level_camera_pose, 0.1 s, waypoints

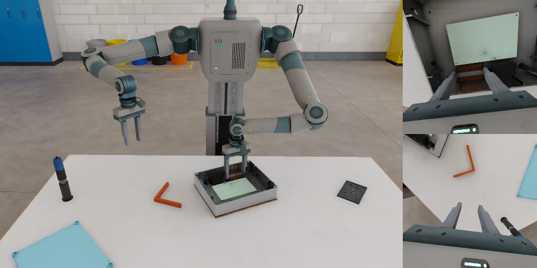R -309 637 1178, 0 100 0, -72 0 -70, 50. L 161 857 1234, 1 100 1, -92 1 -38, 82. Base. Camera 896, 0 46 89, 100 1 0
R423659544500600500428500430050 L540714558501600501408501462082 B500500500

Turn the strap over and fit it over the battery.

R423659544501600500428500430050 L540715558499600501408500462080
